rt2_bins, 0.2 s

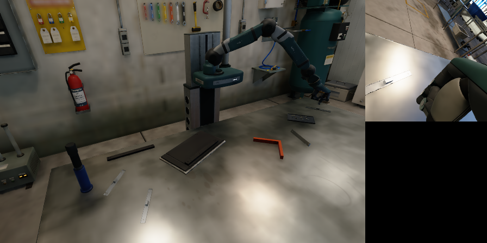R 470 537 75, 0 0 -100, 63 78 0, 0, tips 21 44 81, 17 47 124, 6 44 74. Base. Camera 1192 -713 600, -82 34 -47, 41 91 -5

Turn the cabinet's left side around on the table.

0 121 132 126 134 125 132 255 128 128 128 128 128 128 128 128 128 128 128 128
